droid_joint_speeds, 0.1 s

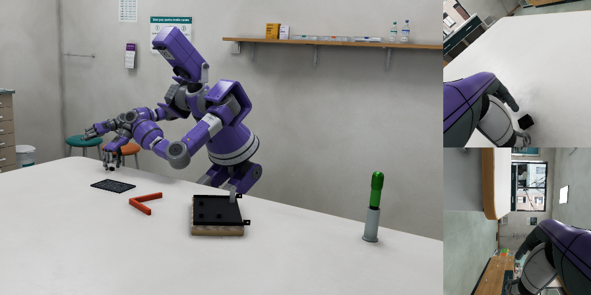R joints 159 131 -135 115 109 -10 -104, 428 -512 816, 72 -49 -49, 67 69 28, 23, tips 15 20 124, 15 73 126, 6 43 74, -10 41 66. L joints 84 3 -65 103 12 -110 73, 497 -84 781, 0 0 -100, -99 -11 0, 24, tips 15 -20 125, 15 -74 126, 6 -44 74, -10 -40 66. Torso joints 294. Base. Camera 1368 1619 1324, -64 -73 -23, -76 65 4

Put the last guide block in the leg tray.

[0.00, 0.00, 0.00, 0.00, 0.00, 0.00, 0.00, 0.76, 0.000, 0.000, 0.000, 0.000, 0.000, 0.000, 0.000, 0.000, 0.000, 0.000, 0.000, 0.000, -0.02, 0.01, -0.01, -0.01, -0.01, 0.02, 0.00, 0.80, 0.000, -0.049, 0.000, 0.002, 0.046, 0.000, 0.000, 0.000, 0.000, 0.000, 0.000, 0.000, 0.000, 0.000, 0.000, 0.00]
